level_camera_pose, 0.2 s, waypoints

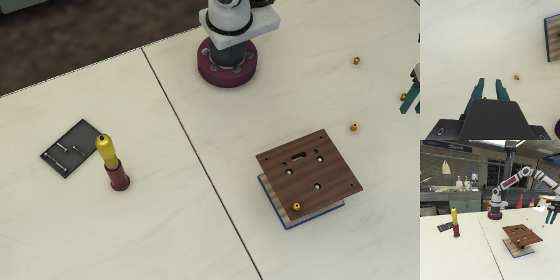R 484 888 590, -3 100 -6, -100 -3 -3, 26. Camera 1005, 0 87 49, 100 0 0
R621722398497600494400497497026

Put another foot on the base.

R627727409499600497401499489026
